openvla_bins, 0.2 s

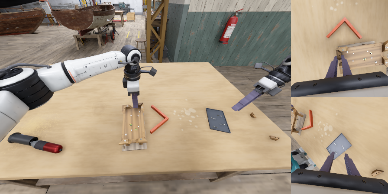R 469 57 532, -44 73 52, 80 5 60, 42. L -53 38 553, 0 73 68, 8 68 -73, 16. Base. Camera 1258, 0 -73 -68

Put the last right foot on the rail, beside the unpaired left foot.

149 133 132 123 157 130 84 128 128 128 128 128 128 20 128 128 128
